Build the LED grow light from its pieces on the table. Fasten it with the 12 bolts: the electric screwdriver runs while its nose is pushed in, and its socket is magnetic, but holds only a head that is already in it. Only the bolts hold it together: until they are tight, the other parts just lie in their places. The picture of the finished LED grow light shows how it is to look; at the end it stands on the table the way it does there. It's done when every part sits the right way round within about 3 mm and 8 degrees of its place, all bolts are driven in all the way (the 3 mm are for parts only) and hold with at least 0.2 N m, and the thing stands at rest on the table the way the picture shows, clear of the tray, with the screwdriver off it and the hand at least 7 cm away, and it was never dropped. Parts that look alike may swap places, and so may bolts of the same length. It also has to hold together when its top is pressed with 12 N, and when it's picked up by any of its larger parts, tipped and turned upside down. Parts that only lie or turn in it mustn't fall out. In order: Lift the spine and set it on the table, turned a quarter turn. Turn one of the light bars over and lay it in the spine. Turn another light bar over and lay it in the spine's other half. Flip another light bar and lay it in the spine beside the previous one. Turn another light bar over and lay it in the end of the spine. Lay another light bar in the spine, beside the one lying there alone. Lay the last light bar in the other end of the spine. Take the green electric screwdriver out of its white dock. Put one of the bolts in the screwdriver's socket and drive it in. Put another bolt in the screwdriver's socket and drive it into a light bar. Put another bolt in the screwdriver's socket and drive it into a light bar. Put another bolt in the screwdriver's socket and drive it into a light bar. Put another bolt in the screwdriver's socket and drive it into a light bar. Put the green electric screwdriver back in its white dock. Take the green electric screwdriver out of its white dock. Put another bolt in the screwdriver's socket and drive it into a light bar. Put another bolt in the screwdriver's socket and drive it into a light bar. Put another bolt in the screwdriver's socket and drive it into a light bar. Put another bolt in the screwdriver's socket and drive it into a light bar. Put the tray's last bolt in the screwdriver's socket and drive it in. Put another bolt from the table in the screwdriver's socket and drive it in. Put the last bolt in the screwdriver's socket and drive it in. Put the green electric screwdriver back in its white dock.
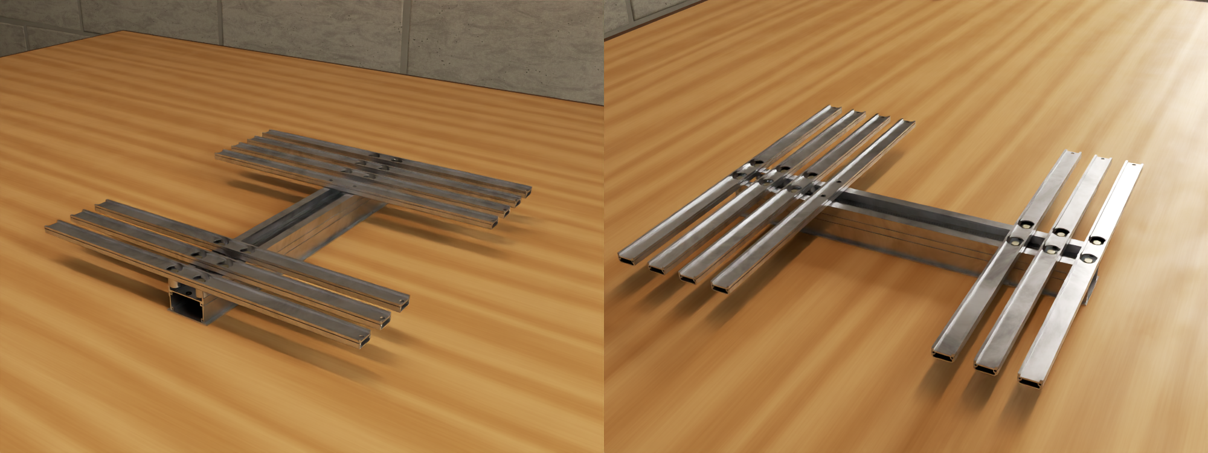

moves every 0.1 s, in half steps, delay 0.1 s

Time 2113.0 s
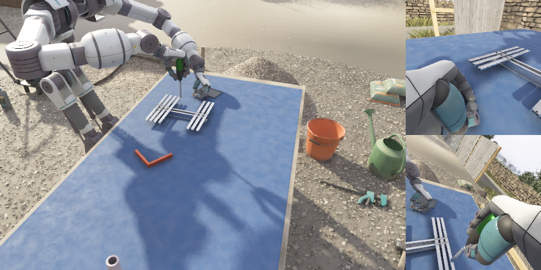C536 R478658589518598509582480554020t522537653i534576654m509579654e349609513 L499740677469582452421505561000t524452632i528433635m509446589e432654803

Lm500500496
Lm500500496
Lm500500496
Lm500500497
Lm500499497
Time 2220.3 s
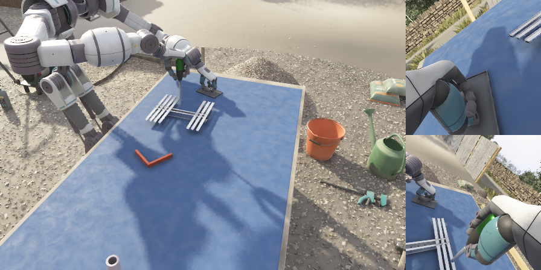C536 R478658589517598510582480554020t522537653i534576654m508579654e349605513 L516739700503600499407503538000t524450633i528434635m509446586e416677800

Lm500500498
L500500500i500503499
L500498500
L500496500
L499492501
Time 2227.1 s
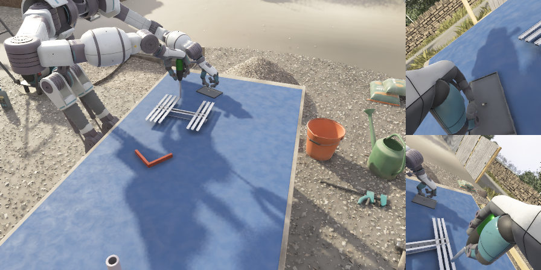C536 R478658589517598510582480554020t521537653i534576654m509579654e349605513 L518733705503600499407503538000t524456633i527427635m509446593e417673803

hold
hold
L500500500
hold
hold
hold
hold
hold
hold
hold
hold
hold
hold
hold
hold
hold
hold
hold
hold
hold
hold
hold
hold
hold
hold
hold
hold
hold
hold
hold
hold
hold
Rt503529490
hold
hold
hold
hold
hold
hold
hold
Rt502529490
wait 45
Rt501529490
hold
hold
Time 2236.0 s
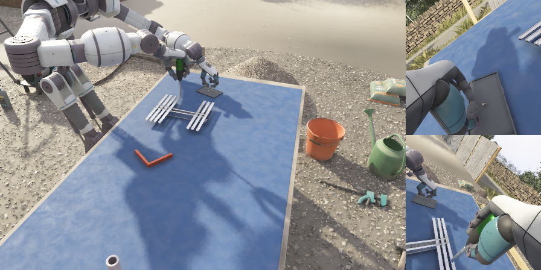C536 R478658589517598510582480554020t521537653i534576654m509579654e349605513 L518733705503600499407503538000t524456633i527427635m509446593e417673803

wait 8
L499502499
L498504496
L497506494500502500500
L497506492500504500500
L497506492500506500500
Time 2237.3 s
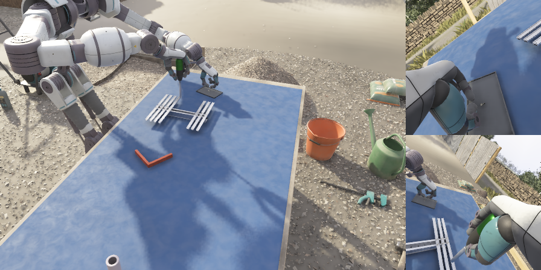C536 R478658589517598510582480554020t521537653i534576654m509579654e349605513 L518734704503600499408503539000t524456633i527427635m509446593e417674803

L495506490
L496506493500504500500
L494506492500504500500
L497506492500504500500
L495508490500504500500
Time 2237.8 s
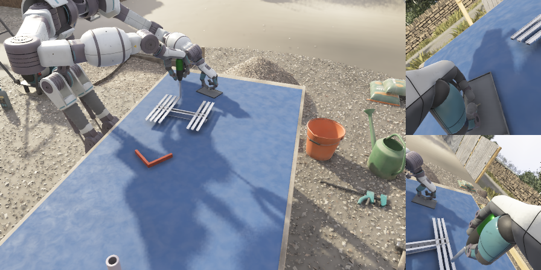C536 R478658589517598510582480554020t521537653i534576654m509579654e349605513 L517736702503600499410503543000t524456633i527427635m509446593e417674802

L496510493500504500500
Rt502529490 L497510494
L500510497
hold
L500506500
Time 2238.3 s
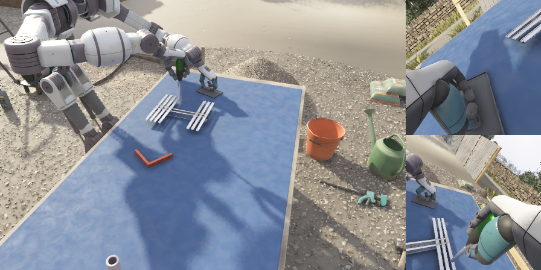C536 R478658589517598510582480554020t521537653i534576654m509579654e349605513 L516738701503600499410503544000t524456633i527427635m509446593e417675801

hold
L499504501
L499504501
hold
L500504500
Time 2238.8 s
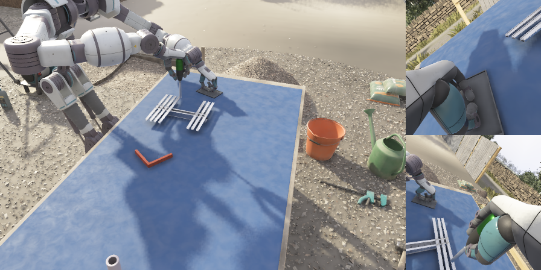C536 R478658589517598510582480554020t521537653i534576654m509579654e349605513 L516739701503600498410503544000t524456633i527427635m509446593e417676801

hold
L500504500
hold
L500500500i500499501
hold
Lt500501501
hold
hold
hold
Li499499501
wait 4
L500504500
Lt500497500i500502501
Lt500495500i500505500
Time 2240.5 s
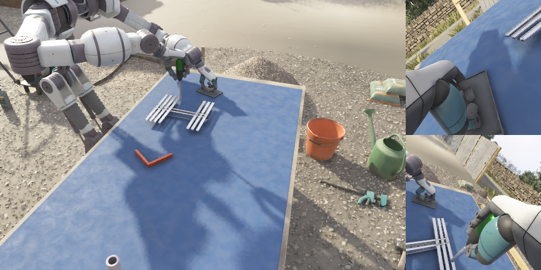C536 R478658589517598510582480554020t521537653i534576654m509579654e349605513 L516739701503600498410504544000t524456634i527428635m509446593e417676801

Lt500495500
L497500500t500496500i500505500
L497498500t500496500
Lt500499499i500501499
L500506500t500498499i500502499m500500497
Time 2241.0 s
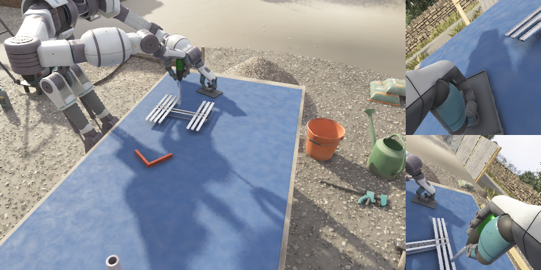C536 R478658589517598510582480554020t521537653i534576654m509579654e349605513 L516739701503600498410503544000t524450633i528434635m509446593e416676801

Lm500500496
Lm500500496
Lm500500497
L500504500
Lm500500498
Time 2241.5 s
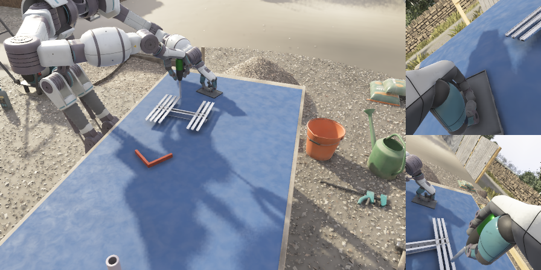C536 R478658589517598510582480554020t521537653i534576654m509579654e349605513 L516739701503600498410504544000t524450633i528434635m509446587e416676801

hold
hold
Lt501498499i501502499
Lt501497499i501503499m500500499
hold
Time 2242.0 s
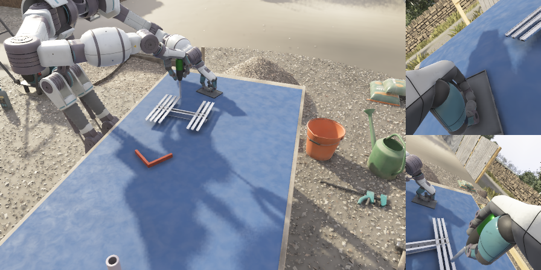C536 R478658589517598510582480554020t521537653i534576654m509579654e349605513 L516739701503600498410504544000t524450633i528434635m509446586e416676801

L500502500i500503499m500500499
L500500500
L500498500
L500496500
L500492500
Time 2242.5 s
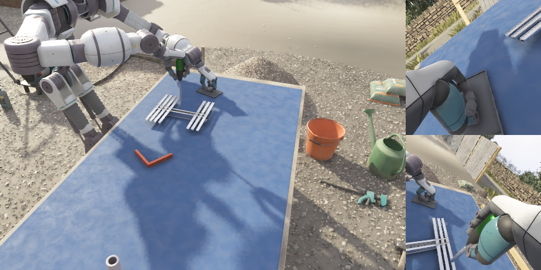C536 R478658589517598510582480554020t521537653i534576654m509579654e349605513 L516739701503600498410503544000t524450633i528434635m509446585e417676801

L500490500
L499488501
L499488501
L500492500
hold
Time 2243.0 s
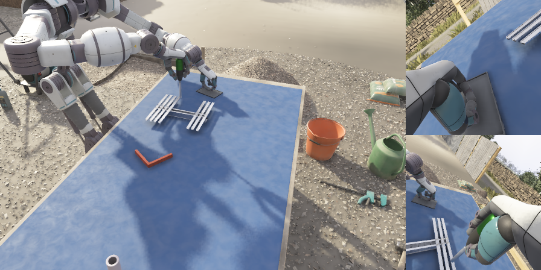C536 R478657589517598510582480554020t521537653i534576654m509579654e349605513 L516736701503600498410503544000t524450633i528434635m509446585e417675802

hold
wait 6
L500502500
L500504500
L500508500
L500510500
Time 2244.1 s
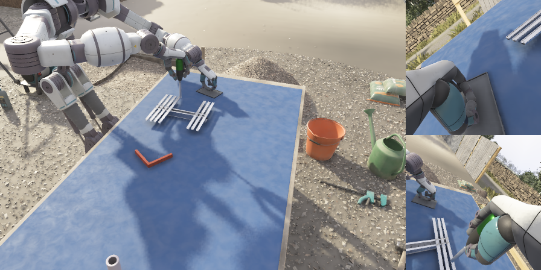C536 R478658589517598510582480554020t521537653i534576654m509579654e349605513 L516737701503600499410503544000t524450633i528434635m509446585e417675801

L500512500
L500508500
hold
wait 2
Rm499483493
hold
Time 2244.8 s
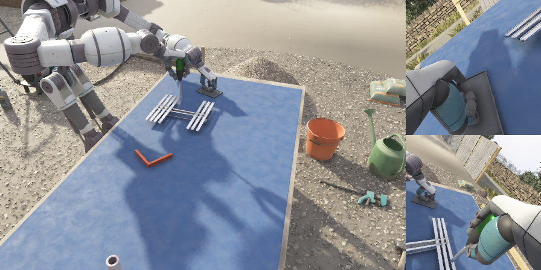C536 R478658589517598510582480554020t521537653i534576654m509579654e349605513 L516739701503600499410503544000t524450633i528434635m509446585e417676801

hold
hold
Lt500498499i500502499
Lt500499500i500501500
Lt500501500i500499500
hold
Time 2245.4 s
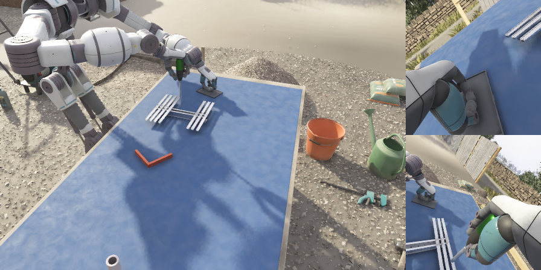C536 R478658589517598510582480554020t521537653i534576654m508579654e349605513 L516739701503600499410503544000t524450633i528434636m509446585e417676801

Lt500502500i500499500
Lt500502500i500498500
Lt500505500i499495500m500500503
Li499494500m500500506
Lm499500506
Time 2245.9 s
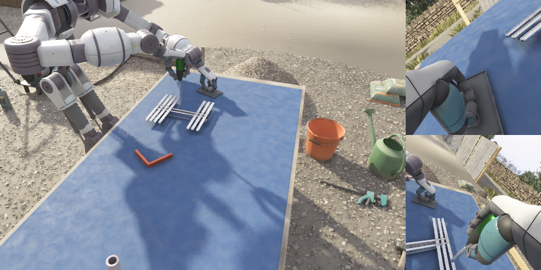C536 R478658589517598510582480554020t521537653i534576654m508579654e349605513 L516739701503600499410503544000t524455633i527428635m509446589e417676801

Lt500502500m499500504
hold
Lm500500501
hold
hold
hold
Lm500499501
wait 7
L500498500
L500496500
L499492501
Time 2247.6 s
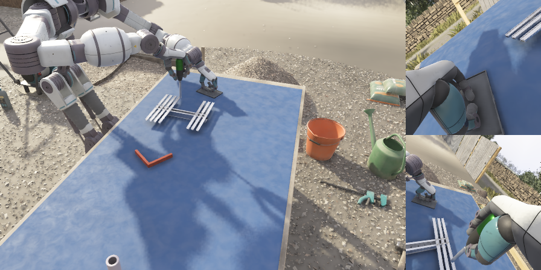C536 R478658589517598510582480554020t521537653i534576654m508579654e349605513 L516739701503600499410503544000t524457633i527427636m508445593e417676801

L500490503
L502486504
L504486507
L506484514
L508486518
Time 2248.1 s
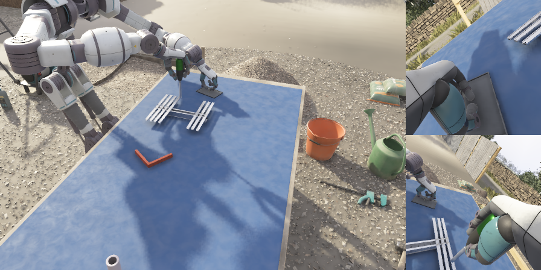C536 R478658589517598510582480554020t521537653i534576654m508579654e349605513 L517735703503600499410503544000t524457633i527427636m508445593e417674802

L509486520
L508490515
L506494511
L502498507
hold
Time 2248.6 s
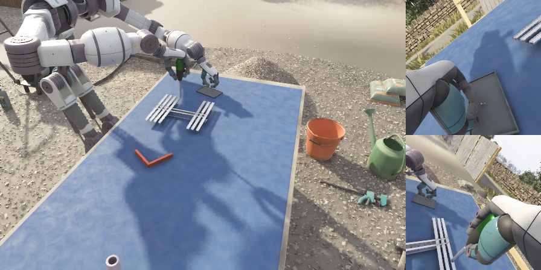C536 R478658589517598510582480554020t521537653i534576654m508579654e349605513 L519733706503600499410503544000t524457633i527427636m508445593e417672804

hold
hold
Rt501529490
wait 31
L500500500500502500500
L498502496500506500500
L497504494500510500500
L496506493500512500500
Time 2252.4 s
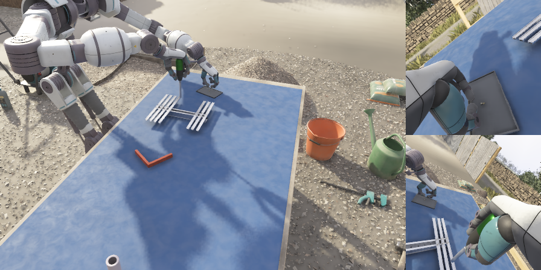C536 R478658589517598510582480554020t521537653i534576654m508579654e349605513 L518734705503600499412503548000t524457633i527427636m508445593e417672804

L497506492500514500500
L497506492499516499500
L497506492500516500500
L496508493500516500500
L497506492500516500500
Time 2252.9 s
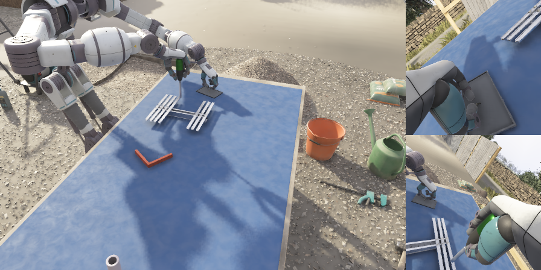C536 R478658589517598510582480554020t521537653i534576654m508579654e349605513 L517736703503600498420503560000t524457633i527427636m508445593e418670804

L496508493500514500500
L497508494500510500500
L498510496500506500500
L499510499499504501500
L500508500
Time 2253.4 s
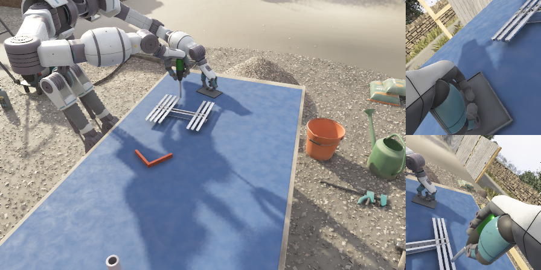C536 R478658589517598510582480554020t521537653i534576654m508579654e349605513 L517738702503600498424503565000t524457633i527427636m508445593e419670804

L500506500
L500504500
hold
L500502500
L499502499
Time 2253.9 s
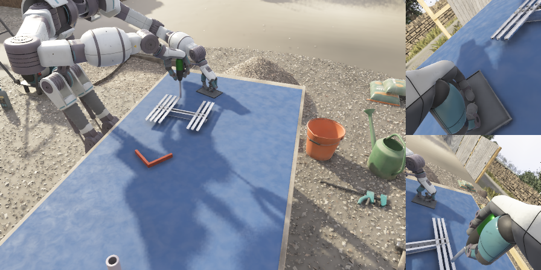C536 R478658589517598510582480554020t521537653i534576654m508579654e349605513 L517739702502600498424503565000t524457633i527427636m508445593e419670803

L499504499
L500504500
L500504500
L500500500
hold
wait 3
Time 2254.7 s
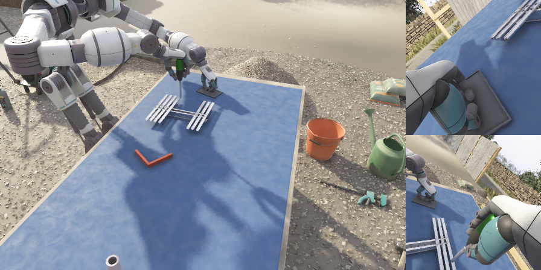C536 R478658589517598510582480554020t521537653i534576654m508579654e349605513 L517739701502600498424503565000t524457633i527427636m508445593e419671803

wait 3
Li500500501
hold
hold
L500502500
L500504500t500497500i500504500
Lt500495500i500505500
Li500505500
Lt500496500i500504500
L499502501t500496500
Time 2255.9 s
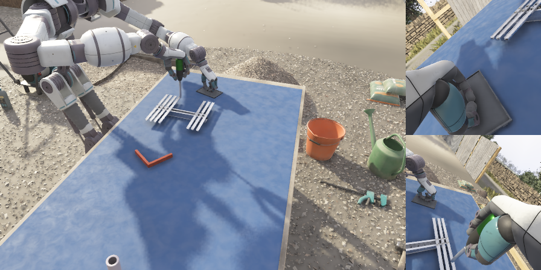C536 R478658589517598510582480554020t521537653i534576654m508579654e349605513 L517739701502600498424503565000t524452633i528433635m508445593e419671803

Lt500501500i500501500
Lt500500499i500501499m500500497
Lm500501496
Lt500498500i500502500m500500496
Lm500500496
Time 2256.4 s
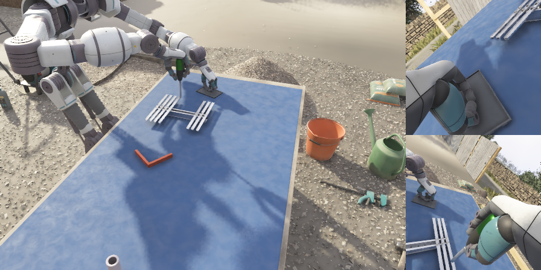C536 R478658589517598510582480554020t521537653i534576654m508579654e349605513 L517739702502600498424503565000t524451633i528434634m508446589e419671803

hold
Ri497488497 Lt501499499
Lm500500499
hold
Rt501529490i498489496m500484493
